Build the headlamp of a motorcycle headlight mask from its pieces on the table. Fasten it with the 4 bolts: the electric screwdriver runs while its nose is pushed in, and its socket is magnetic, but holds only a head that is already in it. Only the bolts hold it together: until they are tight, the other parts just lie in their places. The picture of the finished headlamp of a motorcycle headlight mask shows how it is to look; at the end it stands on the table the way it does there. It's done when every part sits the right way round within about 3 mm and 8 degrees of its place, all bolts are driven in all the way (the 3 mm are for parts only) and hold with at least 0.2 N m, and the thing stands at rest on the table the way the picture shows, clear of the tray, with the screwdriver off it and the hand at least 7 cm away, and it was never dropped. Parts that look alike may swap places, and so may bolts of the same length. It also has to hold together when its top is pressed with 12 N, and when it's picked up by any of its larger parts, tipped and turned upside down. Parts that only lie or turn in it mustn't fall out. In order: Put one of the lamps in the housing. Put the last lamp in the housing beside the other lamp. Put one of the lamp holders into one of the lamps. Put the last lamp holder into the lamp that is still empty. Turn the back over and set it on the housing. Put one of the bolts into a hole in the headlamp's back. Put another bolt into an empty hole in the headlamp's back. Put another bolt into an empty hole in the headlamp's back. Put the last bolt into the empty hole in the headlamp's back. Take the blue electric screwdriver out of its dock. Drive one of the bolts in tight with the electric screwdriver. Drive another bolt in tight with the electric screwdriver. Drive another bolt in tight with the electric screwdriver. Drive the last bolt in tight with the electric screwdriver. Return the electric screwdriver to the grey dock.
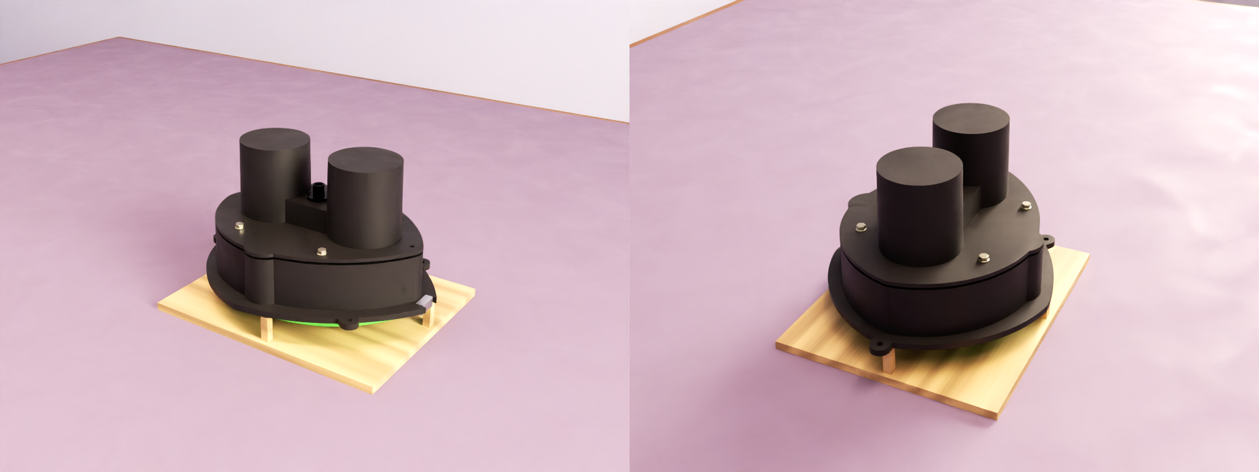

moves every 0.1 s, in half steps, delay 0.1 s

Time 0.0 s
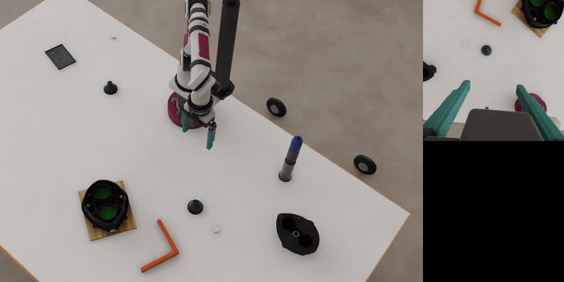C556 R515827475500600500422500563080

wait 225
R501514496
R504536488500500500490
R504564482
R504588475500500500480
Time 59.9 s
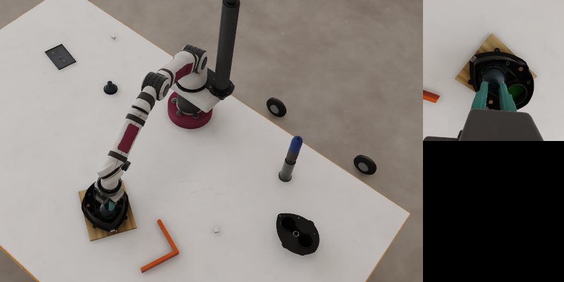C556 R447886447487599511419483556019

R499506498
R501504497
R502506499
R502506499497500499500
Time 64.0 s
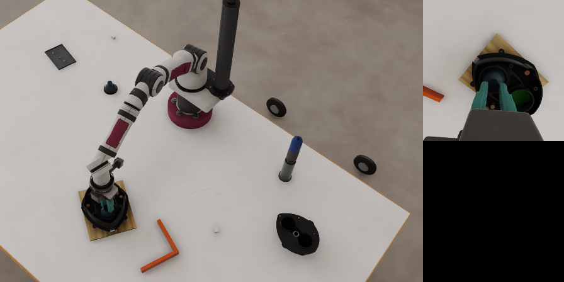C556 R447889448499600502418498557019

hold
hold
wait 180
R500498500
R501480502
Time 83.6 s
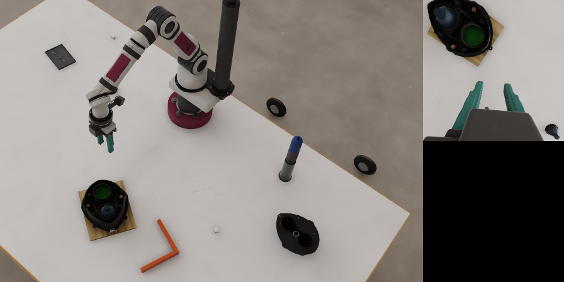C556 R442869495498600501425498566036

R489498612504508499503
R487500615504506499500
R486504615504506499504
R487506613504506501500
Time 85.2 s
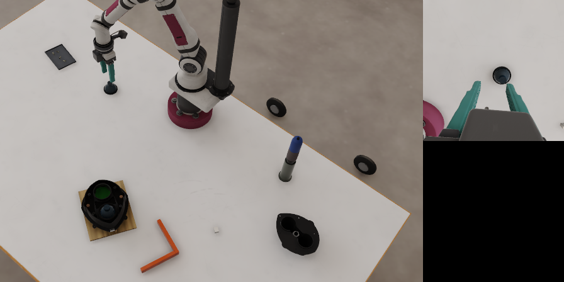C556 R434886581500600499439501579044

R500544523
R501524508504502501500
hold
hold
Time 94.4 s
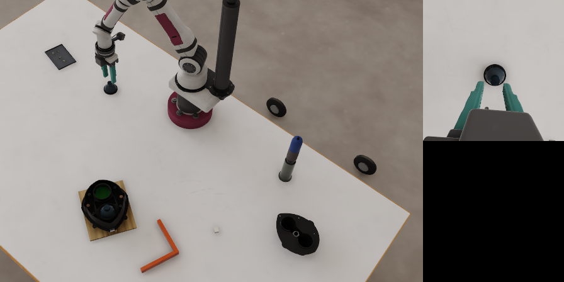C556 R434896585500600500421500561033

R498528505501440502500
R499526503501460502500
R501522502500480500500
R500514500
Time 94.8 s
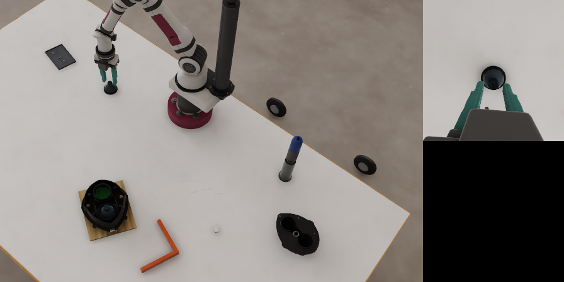C556 R433902586499600500404499529033

hold
R500500500
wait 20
R500500500500500500468
hold
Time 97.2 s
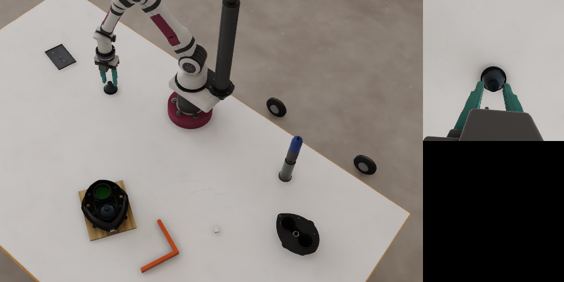C556 R433903586500600500404500528033

hold
hold
hold
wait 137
R500488500500498500500
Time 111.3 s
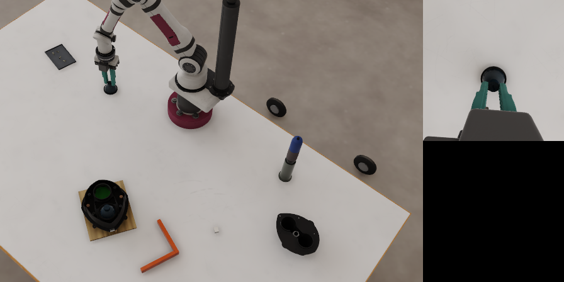C556 R433903586500600500404500528018

R500468500501496502500
R499446492501490502500
R501428478500482500500
R502418459500474500500
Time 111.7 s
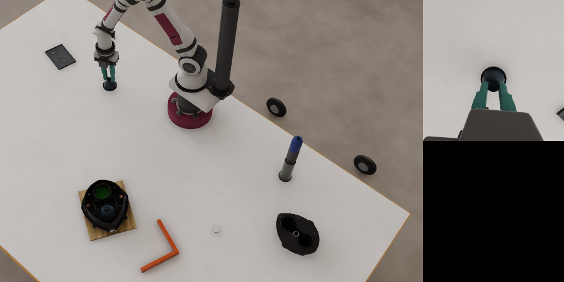C556 R433895585498600501403498523018

R501416436499468503500
R503424418499462503500
R505438407499460503500
R505450401496460501500
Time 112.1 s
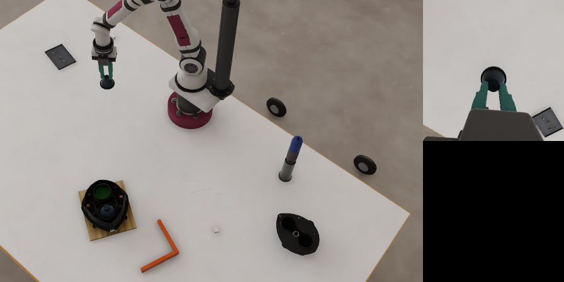C556 R434878572496600501400496500018

R506458396496460501500
R505462394496460501500
R504466392497460503500
R506472390494460502500
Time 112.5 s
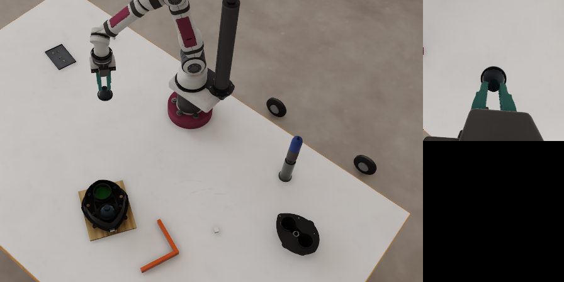C556 R435870551494600500404495472018

R508480389494460502500
R507486387494460502500
R507490387494460502500
R506494385494458502500
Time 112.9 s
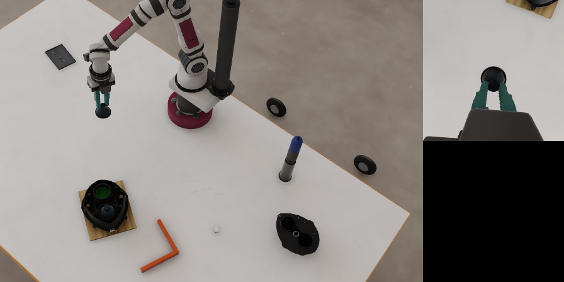C556 R437866528493600497416493446018

R504500386494458502500
R505504388494458502500
R507506387492460503500
R508510385492458503500
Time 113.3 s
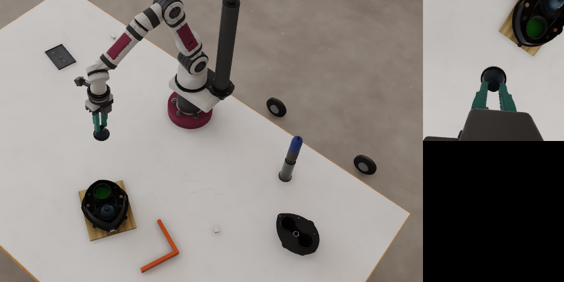C556 R438866505493600494435491424018

R508514385494458502500
R509522387494456502500
R509532389492456501500
R505544401492456501500
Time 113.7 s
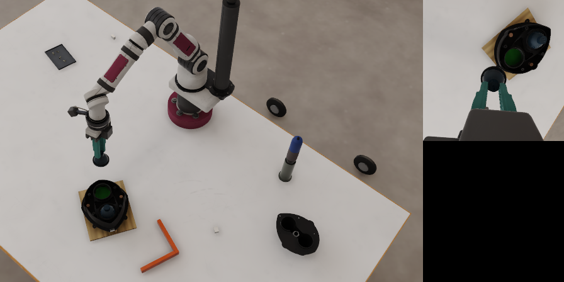C556 R440869482495599490461488409018

R503556418492458501500
R501556442494466502500
R499548468496478501500
R500534489496488501500
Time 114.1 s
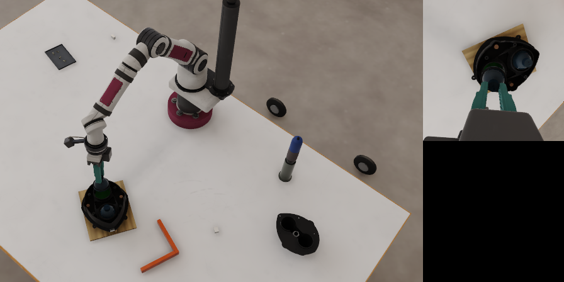C556 R441880468498599486486485402018

hold
R500504500
hold
hold
hold
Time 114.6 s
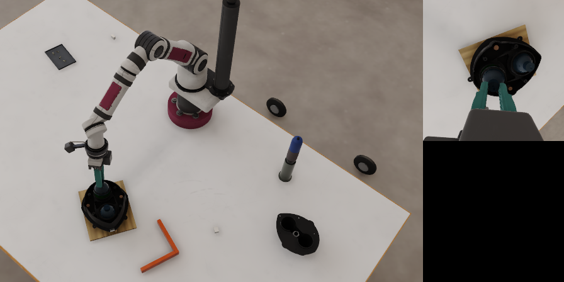C556 R441883467498599484489484402018

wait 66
R499504498
R499508498
R499512498501500497500
R500510500
R500508500
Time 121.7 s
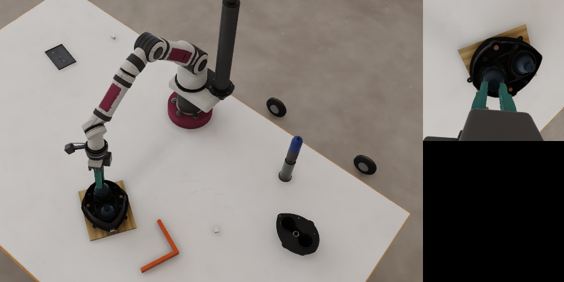C556 R440885467499599484489484402018

R501508502
R501506502
R498506501
R498506501
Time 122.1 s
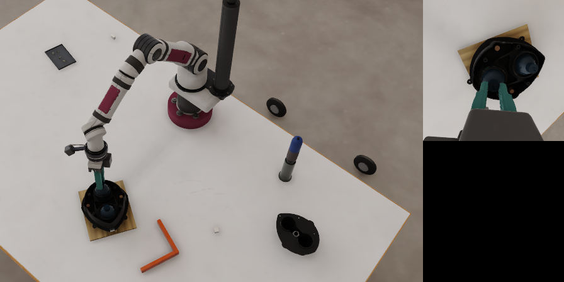C556 R441886467499599485489485402018

R501506502503500501500
R500504500504500501500
R501506497510500499500
R501506496514500497500
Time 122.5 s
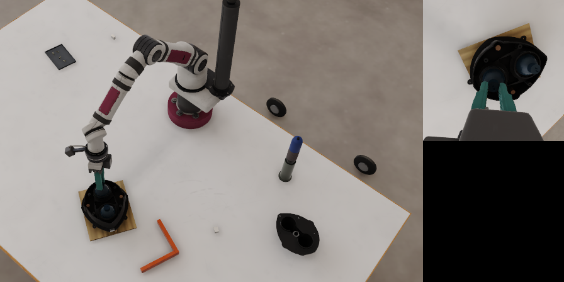C556 R440887467499599486489486402018

R500508494516500498500
R500508494515500499500
R501508496511500500500
R499506498504502501500
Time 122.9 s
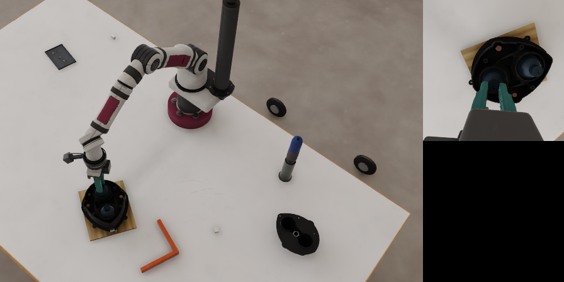C556 R440889466500600498489498401018

hold
R500500500498500501500
hold
hold
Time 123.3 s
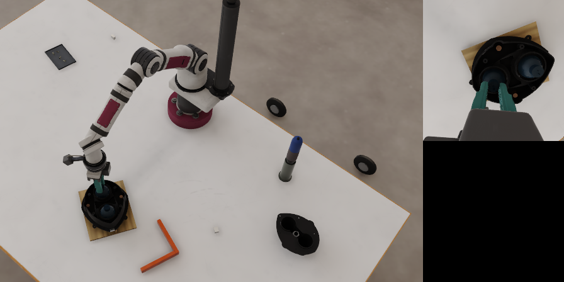C556 R440889466500600499489499401018

hold
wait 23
R500500500499500498515
R500500500497500499514
hold
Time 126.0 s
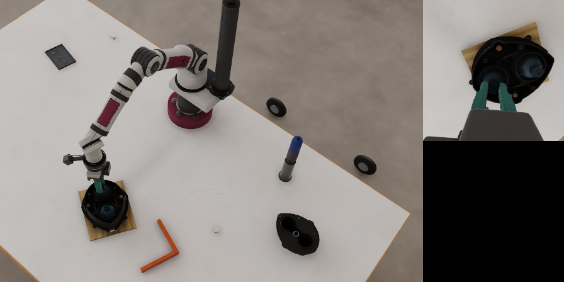C556 R440889466500600499489499401019

hold
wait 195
R502490499
R504472499
R518456496501496497500
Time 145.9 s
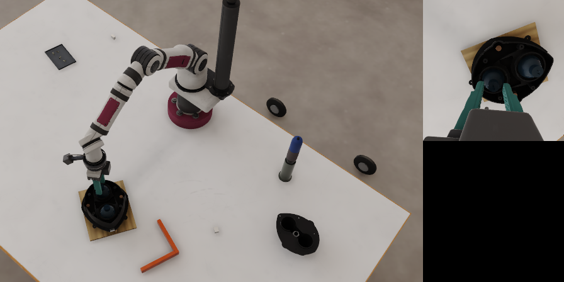C556 R440888466500600498489498401032

R541446490500492494500
R565448481500490489500
R588458478500488489500
R600472475500488489500
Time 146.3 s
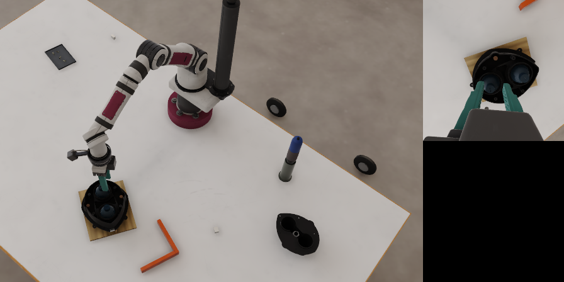C556 R448878464504600498493498400032

R603480474500490489500
R605488472502490487504
R605494472502488487500
R605500472500488487500
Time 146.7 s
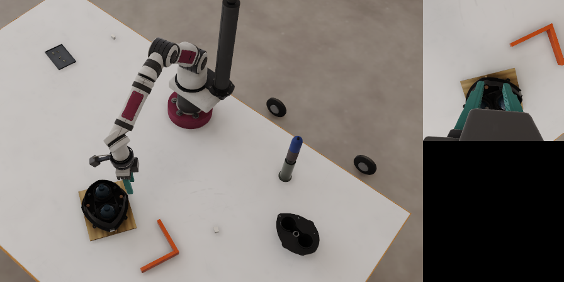C556 R469873459510599499501499400032

R604504470500490489500
R604508470500490489500
R605512467500490489500
R603518468500490489500
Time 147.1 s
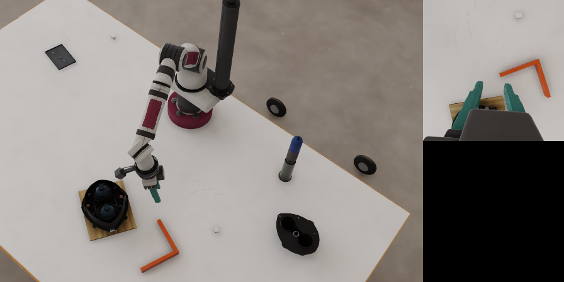C556 R490874453517599501509499400036

R602526470502490489503
R601534473502490487500
R599542474500490487497
R593550476500490489500
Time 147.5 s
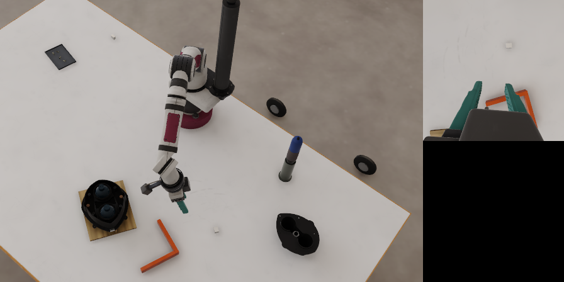C556 R511879447524597504516500401039

R584560479500490489500
R570570482500492489500
R554576485499494492500
R536570489500494494500
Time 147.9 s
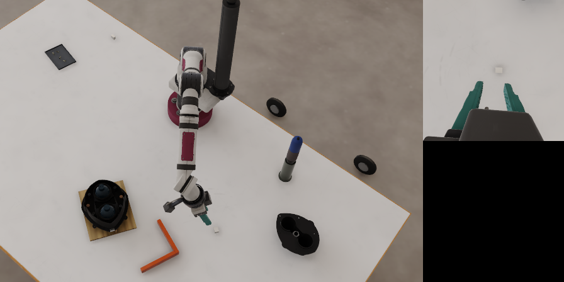C556 R528891442530595508523500403036

R520556495
R508538499
R502518499499500498500
hold
